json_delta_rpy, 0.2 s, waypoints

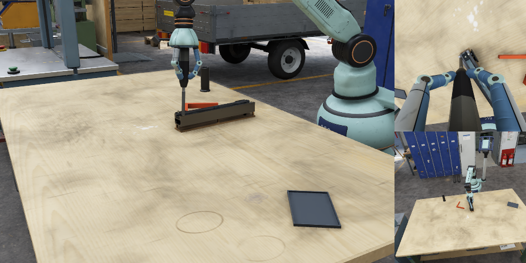R 587 -118 187, 9 15 -98, -86 -49 -16, 23, tips 0 -17 145, 21 9 146, -17 10 145. Base. Camera 1170 1116 489, -43 -84 -34, -89 46 -1

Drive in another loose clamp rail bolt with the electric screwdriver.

{"arm": {"position": {"x": -11.8, "y": -18.2, "z": -2.8}, "rotation": {"roll": 7.6, "pitch": -4.8, "yaw": -0.3}, "grip": 0.06, "thumb": {"thumb_x": 0.0, "thumb_y": 26.9, "thumb_z": -16.9}, "index": {"index_x": -36.5, "index_y": -18.6, "index_z": -26.8}, "middle": {"middle_x": 31.8, "middle_y": -18.2, "middle_z": -25.0}}}
